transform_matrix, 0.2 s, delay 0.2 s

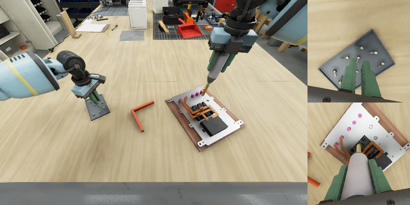R 560 -230 250, 0 0 -100, -16 -99 0, 36. L 562 282 57, -4 -7 -100, -95 30 2, 10. Base. Head 0 52. Camera 203 0 503, 61 0 -79, 0 -100 0
right matrix: 0.987 -0.163 0.002 0.560 -0.163 -0.987 0.004 -0.230 0.001 -0.004 -1.000 0.250; gripper: 0.036
left matrix: -0.299 -0.953 -0.039 0.562 -0.951 0.301 -0.067 0.282 0.076 0.017 -0.997 0.057; gripper: 0.010
base: 0.000 0.000 0.000
head: -0.001 0.909

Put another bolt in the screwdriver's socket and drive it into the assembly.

right matrix: 0.986 -0.164 0.004 0.564 -0.164 -0.986 0.004 -0.248 0.003 -0.004 -1.000 0.213; gripper: 0.020
left matrix: -0.297 -0.955 0.001 0.564 -0.955 0.297 0.002 0.296 -0.002 -0.001 -1.000 0.028
